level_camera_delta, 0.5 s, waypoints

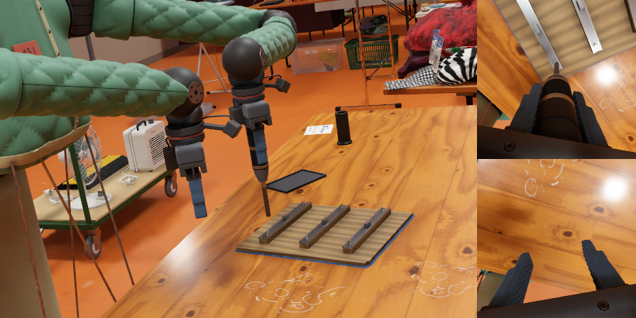R -140 434 1206, 0 100 0, 13 0 -99, 60. L -23 431 1447, 0 100 1, 29 1 -96, 35. Camera 635, -4 29 96, 99 15 0

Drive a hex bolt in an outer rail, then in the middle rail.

R500500500 L501517499500500501490
